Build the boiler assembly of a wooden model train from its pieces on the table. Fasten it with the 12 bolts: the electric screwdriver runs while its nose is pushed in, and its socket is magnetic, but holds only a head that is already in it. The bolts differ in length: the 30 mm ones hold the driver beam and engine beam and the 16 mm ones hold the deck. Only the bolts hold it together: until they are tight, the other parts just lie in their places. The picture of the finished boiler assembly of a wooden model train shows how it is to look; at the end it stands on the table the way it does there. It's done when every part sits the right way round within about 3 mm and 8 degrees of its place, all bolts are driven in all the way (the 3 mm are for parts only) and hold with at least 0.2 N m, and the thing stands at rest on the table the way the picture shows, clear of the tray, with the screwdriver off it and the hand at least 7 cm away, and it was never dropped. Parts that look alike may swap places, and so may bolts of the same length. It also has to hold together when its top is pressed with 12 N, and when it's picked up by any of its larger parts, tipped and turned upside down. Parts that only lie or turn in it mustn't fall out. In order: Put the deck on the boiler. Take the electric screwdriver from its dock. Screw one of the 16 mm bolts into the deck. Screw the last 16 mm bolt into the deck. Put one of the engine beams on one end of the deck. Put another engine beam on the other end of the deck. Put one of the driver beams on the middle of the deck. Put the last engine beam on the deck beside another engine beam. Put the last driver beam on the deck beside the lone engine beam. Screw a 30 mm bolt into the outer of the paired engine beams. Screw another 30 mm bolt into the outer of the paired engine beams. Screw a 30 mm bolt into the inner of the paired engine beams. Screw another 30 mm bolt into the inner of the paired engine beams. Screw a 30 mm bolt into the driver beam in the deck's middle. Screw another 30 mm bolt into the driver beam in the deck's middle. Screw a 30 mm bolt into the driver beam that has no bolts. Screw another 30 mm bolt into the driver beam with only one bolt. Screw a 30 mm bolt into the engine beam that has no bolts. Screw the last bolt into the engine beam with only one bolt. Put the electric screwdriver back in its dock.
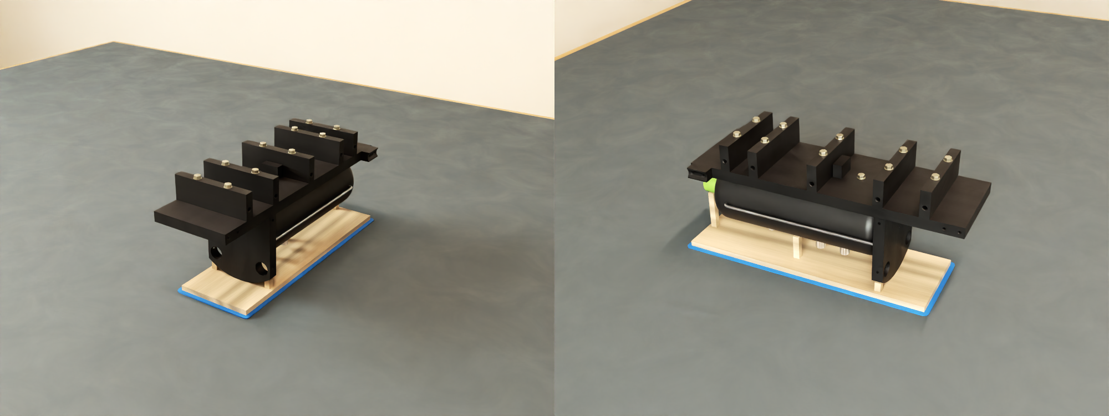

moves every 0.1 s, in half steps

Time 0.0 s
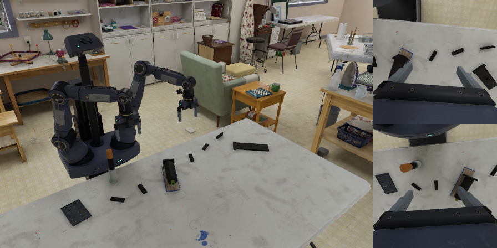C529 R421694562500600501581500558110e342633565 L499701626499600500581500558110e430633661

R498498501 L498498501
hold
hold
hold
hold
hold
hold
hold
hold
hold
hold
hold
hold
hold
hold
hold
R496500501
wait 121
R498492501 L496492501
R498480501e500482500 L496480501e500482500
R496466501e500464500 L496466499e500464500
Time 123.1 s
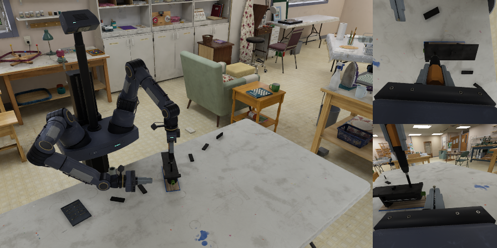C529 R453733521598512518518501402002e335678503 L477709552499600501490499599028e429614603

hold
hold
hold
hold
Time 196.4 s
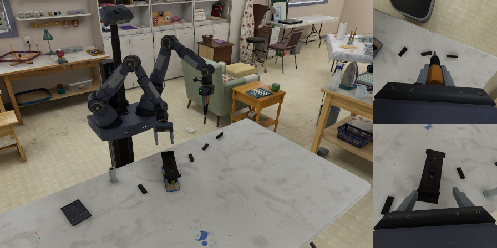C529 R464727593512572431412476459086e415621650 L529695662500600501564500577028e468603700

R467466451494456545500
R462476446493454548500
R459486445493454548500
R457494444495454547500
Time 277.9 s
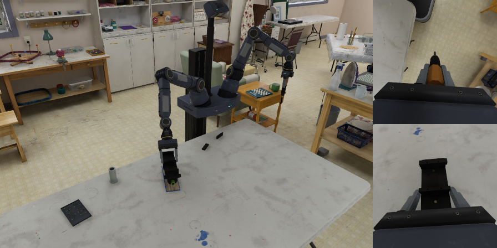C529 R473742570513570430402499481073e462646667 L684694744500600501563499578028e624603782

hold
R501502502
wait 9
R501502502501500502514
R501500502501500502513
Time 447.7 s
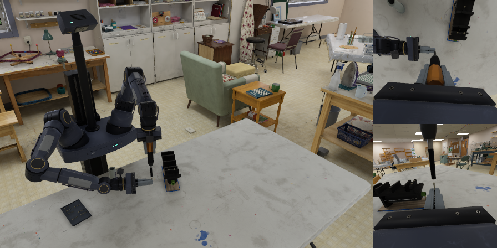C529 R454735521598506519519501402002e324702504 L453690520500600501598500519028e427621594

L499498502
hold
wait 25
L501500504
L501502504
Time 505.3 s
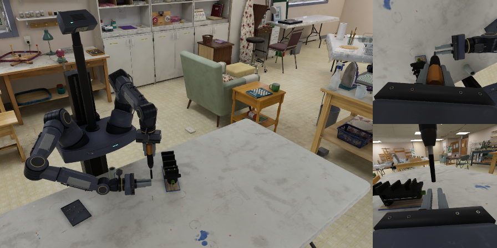C529 R452737520598506519519501402012e324699503 L453693520500600501400500508028e410623586

R479516500497498505500
R481522499497496511500
R487530499496494516500
R494536500494492523500
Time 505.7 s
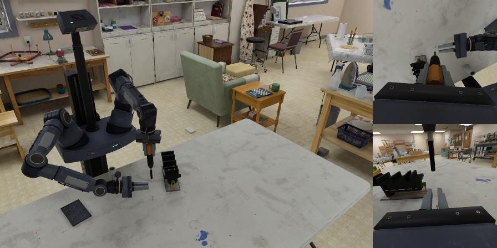C529 R448743520596516522522500402012e324694502 L453693520500600501400500508028e410623586

R498540499491490527504
R500542500492488529500
R500542500492490529500
R498540501492490529500
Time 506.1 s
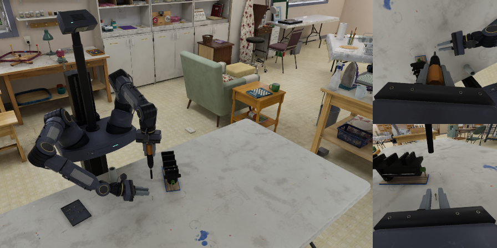C529 R448752519588538527530500405016e336679503 L453693520500600501400500508028e410623586

R496538499491490527500
R498534499494492523500
R498530501496496516500
R501522502496498509500
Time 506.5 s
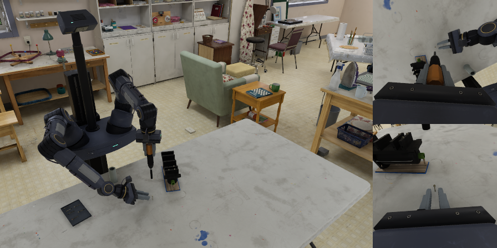C529 R448760518580551530535501406016e347672507 L453693520500600501400500508028e410623586

R503518503497498505503
R505512503
R501510504
R499506504
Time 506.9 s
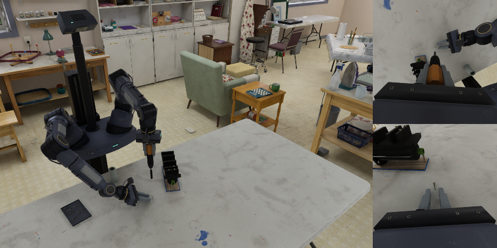C529 R448763519579553530535500406019e350673508 L453693520500600501400500508028e410623586

R501502504500500500494
R501500502
hold
R499498502500500500504
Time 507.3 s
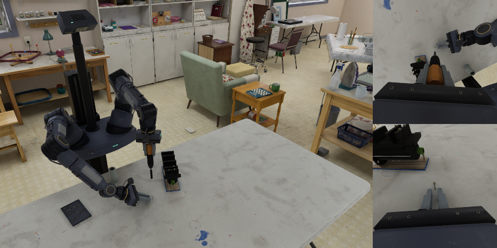C529 R449763519579553531536501407013e350673508 L453693520500600501400500508028e410623586

hold
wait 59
R502500501
R505500503500500500503
R507502504
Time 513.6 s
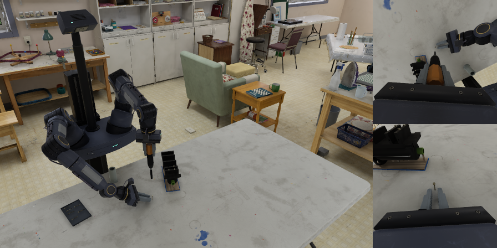C529 R449763519579553531536501407013e351674508 L453693520500600501400500508028e410623586

R508504506500500500497
R510504507
R510502507
R507500504500500500507
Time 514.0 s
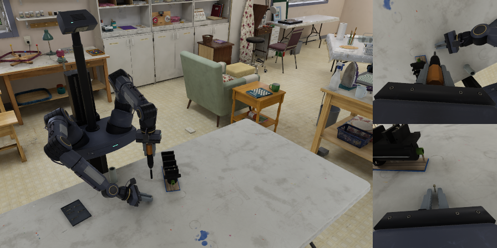C529 R451764520579553531536501407013e353675508 L453693520500600501400500508028e410623586

R505498503
hold
R501498502
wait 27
R501500502498500501490
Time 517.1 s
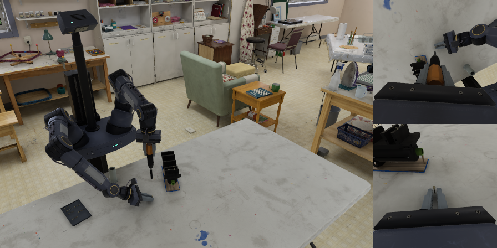C529 R452764520579553531536501407010e353675509 L453693520500600501400500508028e410623586

hold
R499498502
hold
hold
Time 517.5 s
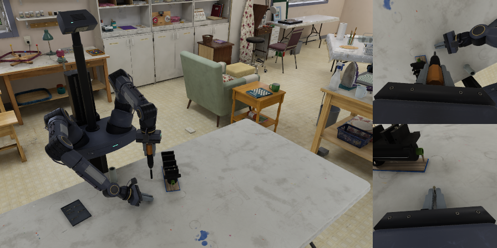C529 R452764520579553530536500407001e353675509 L453693520500600501400500508028e410623586

hold
hold
hold
hold
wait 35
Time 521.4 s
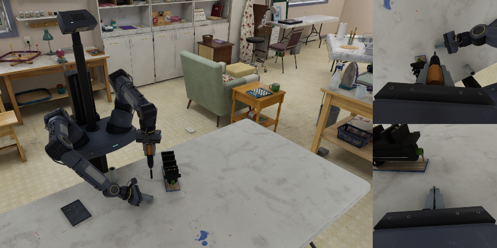C529 R452764520579553530536500407002e353675509 L453693520500600501400500508028e410623586

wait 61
R498496501
R496492499
R484486496
R473482491
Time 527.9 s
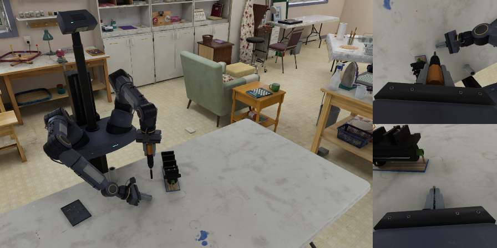C529 R450762519579553530535500407002e352673508 L453693520500600501400500508028e410623586

R461476488498498499500
R452474485495496497500
R450474485484488496500
R455474488472478496500
